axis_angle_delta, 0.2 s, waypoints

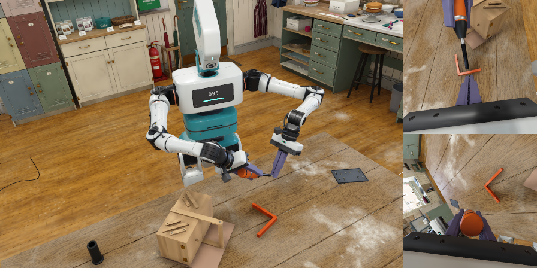R 573 38 1028, -12 70 -70, -44 -67 -60, 37. L 514 154 950, 20 -42 -88, -91 -42 0, 2. Base. Camera 1455 -338 1854, -82 16 -55, 25 97 -8

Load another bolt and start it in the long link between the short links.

right position: 0.0 0.0 0.1; gripper: 0.0
left position: 0.4 -0.7 0.6; gripper: 0.0
base: 0.0 0.0 0.0
